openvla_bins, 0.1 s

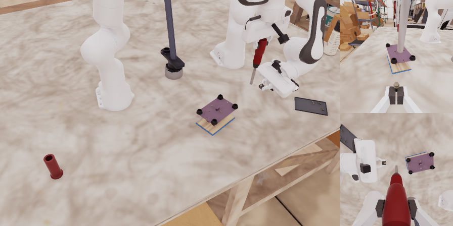R 358 -271 1101, 0 72 69, -88 33 -35, 37. L 422 -121 1282, -87 48 -10, -44 -67 60, 3. Camera 1705, 0 -72 -70

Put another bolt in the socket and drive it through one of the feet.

135 124 129 128 128 128 87 125 127 127 125 126 131 0
